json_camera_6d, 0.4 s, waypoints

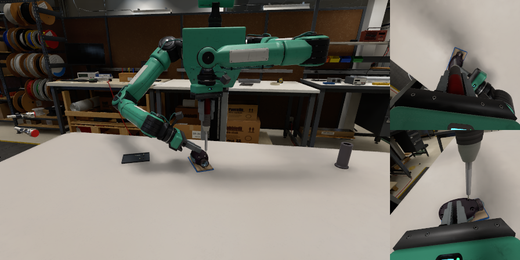R 12 79 851, 84 45 31, 18 32 -93, 10. L 42 -50 775, 0 94 33, -88 16 -45, 30. Base. Camera 1170, 0 -95 -33
{"right": {"position": [0.012, 0.079, 0.851], "rotation": [0.521, -0.832, -0.189, 0.176, 0.322, -0.930], "gripper": 0.010}, "left": {"position": [0.042, -0.050, 0.775], "rotation": [0.475, 0.288, -0.831, -0.880, 0.160, -0.448], "gripper": 0.030}, "base": [0.000, 0.000, 0.000]}

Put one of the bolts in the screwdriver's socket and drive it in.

{"right": {"position": [0.012, 0.082, 0.852], "rotation": [0.521, -0.832, -0.189, 0.176, 0.322, -0.930], "gripper": 0.010}, "left": {"position": [0.042, -0.047, 0.777], "rotation": [0.475, 0.289, -0.831, -0.880, 0.159, -0.448], "gripper": 0.000}, "base": [0.000, 0.000, 0.000]}
